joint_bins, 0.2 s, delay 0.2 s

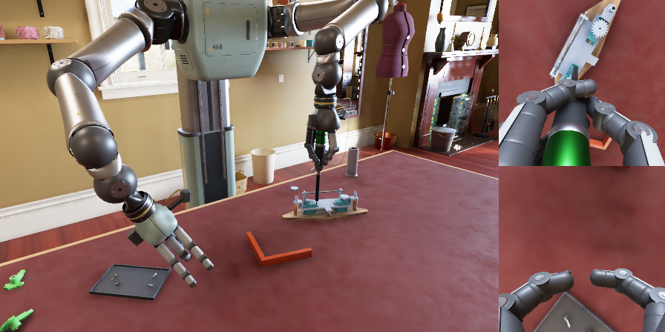R joints 47 54 -60 62 -72 12 89, 515 -366 819, -1 50 -87, 100 0 0, 15, tips 0 -17 128, 23 102 129, 0 16 130, -23 103 129. L joints 96 21 -112 102 -68 1 -10, 496 75 949, 2 -1 -100, 100 0 2, 22, tips 0 10 145, 23 5 140, 0 -29 148, -23 3 141. Torso joints 820. Base. Camera 1122 -569 1256, -79 50 -35, 54 84 -2

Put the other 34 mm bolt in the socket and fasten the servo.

128 128 128 128 128 128 128 30 128 128 128 128 128 128 128 128 128 128 128 128 127 127 128 127 128 128 128 15 128 128 128 128 128 128 128 128 128 128 128 128 128 128 128 128
